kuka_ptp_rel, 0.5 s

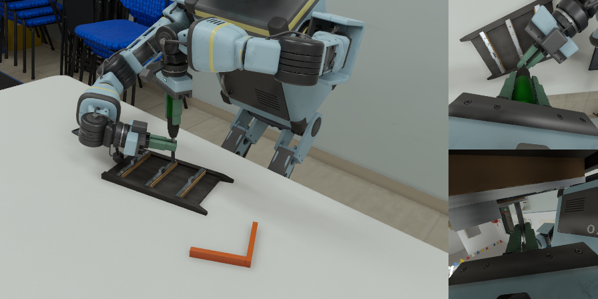R joints 87 15 -67 63 -46 90 -93, 453 28 836, -68 71 -19, -72 -69 1, 9. L joints 132 19 -95 104 100 -86 64, 454 29 921, 0 0 -100, -33 -94 0, 31. Torso joints 352. Base. Camera 1242 784 1461, -70 -51 -50, -63 77 8

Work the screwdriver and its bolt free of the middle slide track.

R: PTP_REL {A1 2.33, A2 -4.14, A3 -1.48, A4 -6.98, A5 0.13, A6 6.78, A7 -3.33}
R: GRIP(0.0)
L: PTP_REL {A1 -0.02, A2 0.05, A3 0.00, A4 0.01, A5 -0.01, A6 0.01, A7 -0.03}
L: GRIP(0.0)
